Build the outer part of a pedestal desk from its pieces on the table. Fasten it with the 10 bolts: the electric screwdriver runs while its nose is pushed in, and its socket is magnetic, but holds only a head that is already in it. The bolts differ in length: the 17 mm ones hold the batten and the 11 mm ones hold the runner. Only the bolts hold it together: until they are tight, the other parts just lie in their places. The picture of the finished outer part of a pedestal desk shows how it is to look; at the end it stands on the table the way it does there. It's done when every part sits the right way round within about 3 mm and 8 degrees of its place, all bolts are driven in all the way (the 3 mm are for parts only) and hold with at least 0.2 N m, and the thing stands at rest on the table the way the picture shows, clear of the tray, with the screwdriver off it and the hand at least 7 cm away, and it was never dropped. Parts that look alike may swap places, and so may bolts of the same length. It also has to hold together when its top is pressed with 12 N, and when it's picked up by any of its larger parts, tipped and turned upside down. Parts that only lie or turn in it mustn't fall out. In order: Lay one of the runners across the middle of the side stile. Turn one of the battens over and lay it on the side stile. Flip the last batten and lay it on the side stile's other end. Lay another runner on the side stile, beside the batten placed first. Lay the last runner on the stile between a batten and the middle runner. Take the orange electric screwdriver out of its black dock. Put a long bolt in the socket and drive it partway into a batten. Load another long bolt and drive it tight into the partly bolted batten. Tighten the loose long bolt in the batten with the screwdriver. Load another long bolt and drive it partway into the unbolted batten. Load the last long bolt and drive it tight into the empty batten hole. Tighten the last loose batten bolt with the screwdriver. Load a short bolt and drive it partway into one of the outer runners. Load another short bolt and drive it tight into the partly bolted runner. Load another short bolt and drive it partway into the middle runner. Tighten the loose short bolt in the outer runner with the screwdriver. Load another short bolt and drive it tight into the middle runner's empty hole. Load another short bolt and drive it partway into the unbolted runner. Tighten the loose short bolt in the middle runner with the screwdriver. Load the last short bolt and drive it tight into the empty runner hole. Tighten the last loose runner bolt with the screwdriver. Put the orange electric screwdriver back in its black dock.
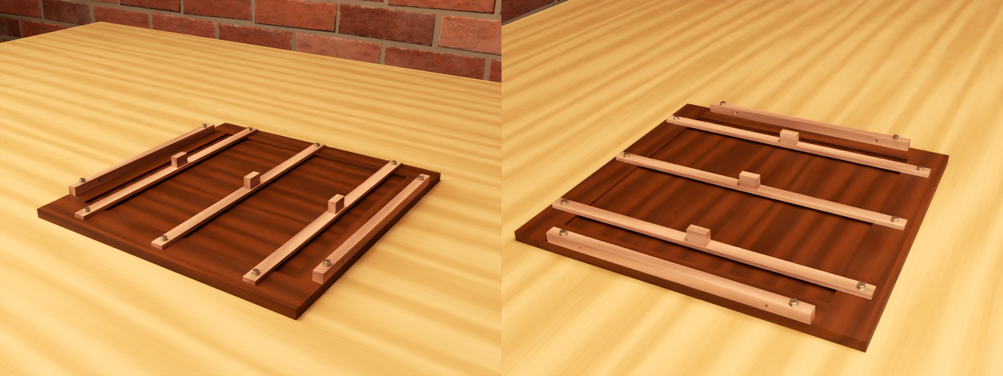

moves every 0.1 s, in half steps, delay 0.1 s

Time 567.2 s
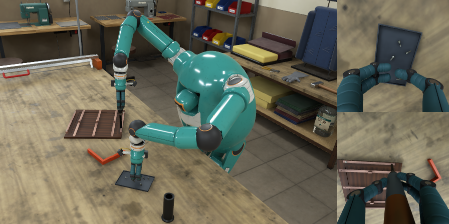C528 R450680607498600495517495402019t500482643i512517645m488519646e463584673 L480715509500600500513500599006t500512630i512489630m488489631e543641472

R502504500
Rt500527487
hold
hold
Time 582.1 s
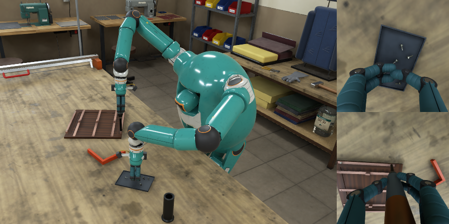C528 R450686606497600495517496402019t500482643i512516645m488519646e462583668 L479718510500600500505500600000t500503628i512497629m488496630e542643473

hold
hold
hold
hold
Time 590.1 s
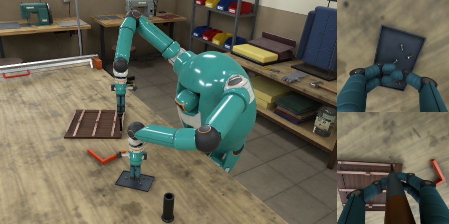C528 R450686606497600495517496402019t500482643i512516645m488519646e462583668 L479718510500600500505500600000t500503628i512497629m488496630e542643473

hold
hold
hold
hold
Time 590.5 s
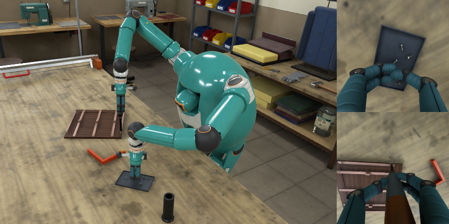C528 R450686606497600495517496402019t500482643i512516645m488519646e462583668 L479718510500600500505500600000t500503628i512497629m488496630e542643473

hold
hold
hold
Rt500517493i500487495m500485495
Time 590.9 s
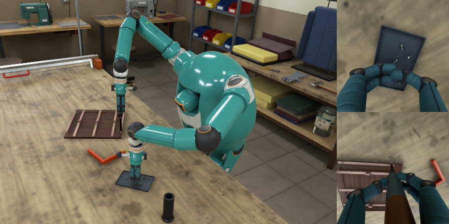C528 R450686606497600495517496402019t500482643i512516645m488519646e462583668 L479718510500600500505500600000t500503628i512497629m488496630e542643473

Rt500503499i500498499m500497499
Rt500499500i500501500m500501500
Rt500498500i500502500m500502500
Rt500497500i500503500m500503500
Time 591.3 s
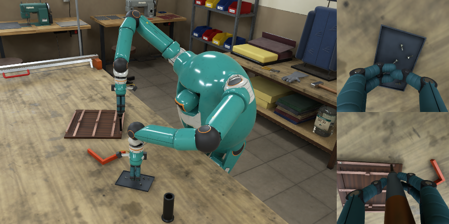C528 R450686606497600495517495402021t500480643i512517645m488520646e462583668 L479718510500600500505500600000t500503628i512497629m488496630e542643473

hold
Ri500502500m500502500
hold
Rt500501500m500501500
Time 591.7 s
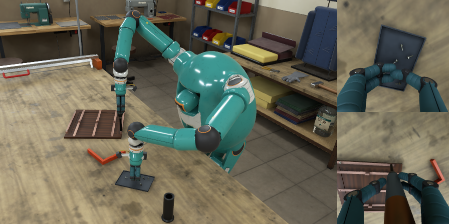C528 R450686606497600495517495402027t500477644i512520645m488523646e462584668 L479718510500600500505500600000t500503628i512497629m488496630e542643473

R497520505m500501500
R495520503e489514499
R495518503
R495520503e490516502
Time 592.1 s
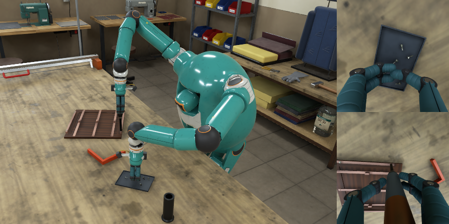C528 R449686606497600495517495402027t500478644i512520645m488524646e461584669 L479718510500600500505500600000t500503628i512497629m488496630e542643473

R495520503t500501500
R495518505e490514502
hold
hold
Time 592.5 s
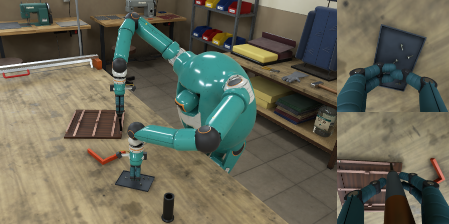C528 R448686606497600495517495402027t500478644i512521645m488524646e460587671 L478717509499600500505500600000t500503628i512497629m488496630e542642473

Ri500499500
hold
hold
Rm500499500
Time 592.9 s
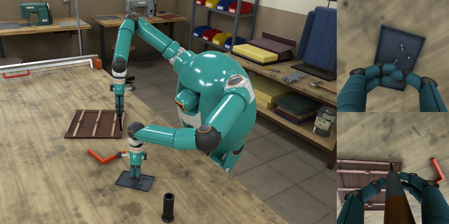C528 R448686606497600495517495402027t500478644i512521645m488524646e460587671 L479718510500600500505500600000t500503628i512497629m488496630e542642473

Rt500502499
hold
hold
hold
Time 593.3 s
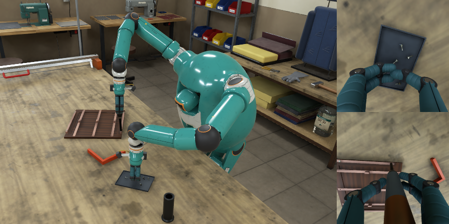C528 R448686606497600495517495402026t500478643i512521645m488523646e460587671 L479718510500600500505500600000t500503628i512497629m488496630e542642473

hold
Rt500501500i500498500
hold
hold
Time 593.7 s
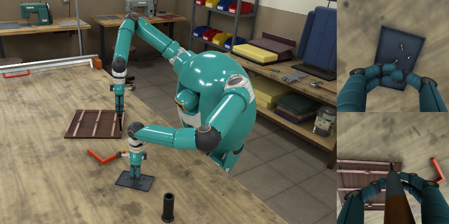C528 R448686606497600495517495402026t500478643i512521645m488523646e460587671 L479718510500600500505500600000t500503628i512497629m488496630e542642473

hold
Rm500501501
R501520506
R504520507t500499501i500500501m500500501
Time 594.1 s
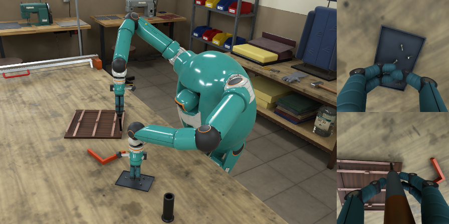C528 R448686606497600494517495402026t500478644i512520645m488523646e460587671 L479718510500600500505500600000t500503628i512497629m488496630e542642473

Rt500505499i500495499m500494498
Rt500512497i500491498m500489497
Rt500512496i500490497m500490497
Rt500513495i500489496m500491497
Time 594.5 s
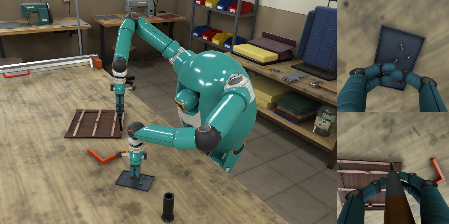C528 R449686606497600494517495402023t500480644i512519646m488520645e460587671 L479718510500600500505500600000t500503628i512497629m488496630e542642473

Rt500522490i500482493m500483494
Rt500527487i500478491m500480492
Rt500529485i500476490m500478491
Rm500478491
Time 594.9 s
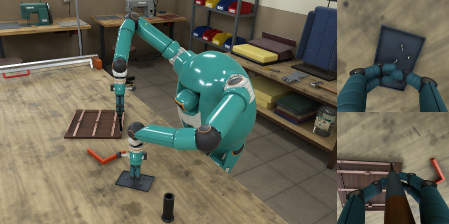C528 R449686606497600495517495402020t500481644i512518645m488519645e460587671 L479718510500600500505500600000t500503628i512497629m488496630e542642473

hold
hold
hold
hold
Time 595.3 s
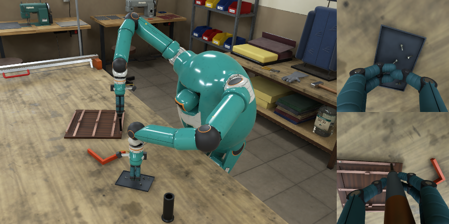C528 R449686606497600495517495402020t500481644i512518645m488518645e460587671 L479718510500600500505500600000t500503628i512497629m488496630e542642473

hold
hold
hold
hold
